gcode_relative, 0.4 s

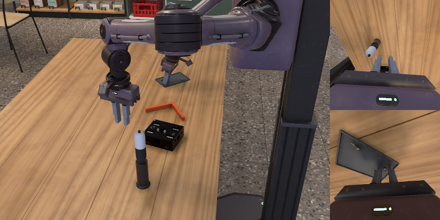R 434 -437 17, 26 -5 -97, 20 98 0, 17. L 448 267 253, 0 0 -100, 96 -28 0, 20. Base. Camera 144 1197 896, 15 -83 -53, -99 -17 -3

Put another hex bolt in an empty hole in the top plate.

T1 G91 G1 X0.7 Y0.2 Z-0.2 A0.0 B0.0 C0.0 S0.3
